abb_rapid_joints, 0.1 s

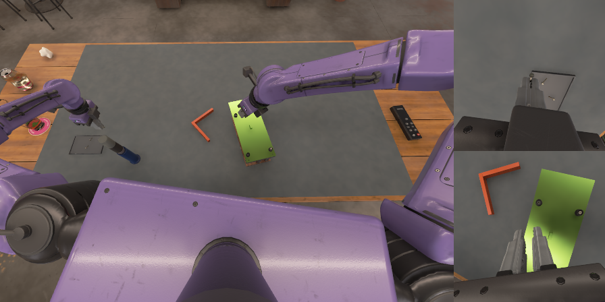R joints 122 19 48 110 -69 -40 -135, 473 -4 197, 21 29 -93, 73 -68 -5, 14. L joints 109 85 40 79 -68 -75 -67, 392 628 75, -7 11 -99, -99 -12 6, 2. Torso joints 796. Base. Camera 106 8 726, 36 5 -93, 14 -99 0
T_ROB_R: MoveAbsJ [121.6,18.8,47.6,110.3,-69.1,-39.8,-134.8], vmax, fine, tool0;
T_ROB_R: g_MoveTo 14.5;
T_ROB_L: MoveAbsJ [109.0,84.5,40.1,78.9,-68.4,-74.7,-67.4], vmax, fine, tool0;
T_ROB_L: g_MoveTo 1.6;
Set_torso [796.1];
Set_base [0.0,0.0,0.0];

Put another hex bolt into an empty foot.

T_ROB_R: MoveAbsJ [122.0,15.7,47.9,120.7,-100.4,-29.6,-111.9], vmax, fine, tool0;
T_ROB_L: MoveAbsJ [109.7,81.3,40.7,85.4,-64.2,-76.2,-65.5], vmax, fine, tool0;
T_ROB_L: g_MoveTo 0.1;
Set_base [-0.1,0.0,0.0];
